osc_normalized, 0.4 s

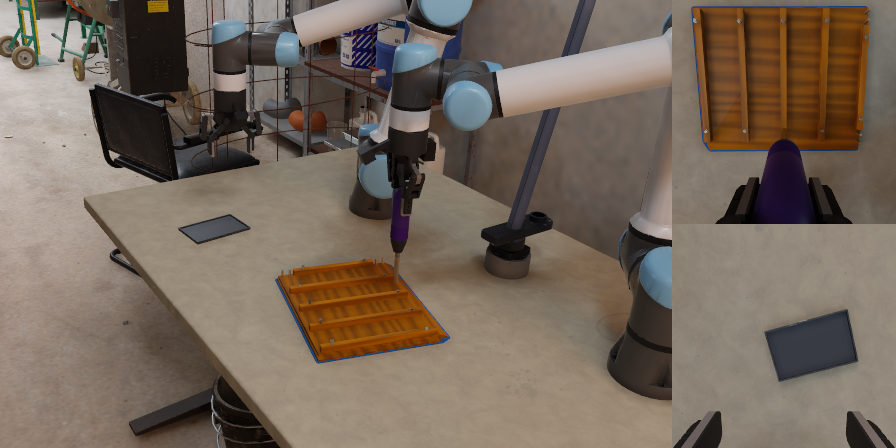R 441 -509 961, 0 0 -100, 99 -17 0, 84. L 315 -14 993, 0 -1 -100, -27 -96 1, 36. Camera 1157 989 1547, -51 -75 -43, -83 55 4

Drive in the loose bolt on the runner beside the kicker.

[0.000, 0.001, 0.000, 0.000, 0.000, 0.000, -0.97, 0.303, -0.221, 0.053, 0.000, 0.000, 0.000, 0.39]
